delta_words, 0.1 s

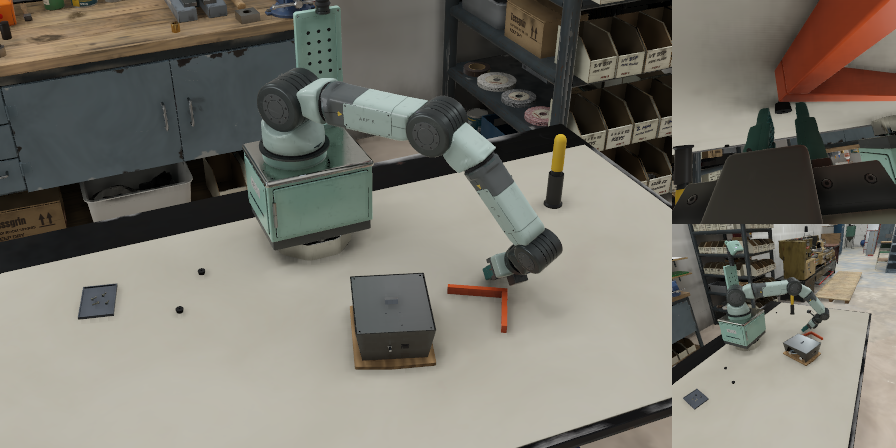R 323 1177 1611, -25 71 66, -94 0 -35, 26. Camera 1198, -2 54 84, 100 3 0

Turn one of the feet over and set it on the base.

R right 0 close 4
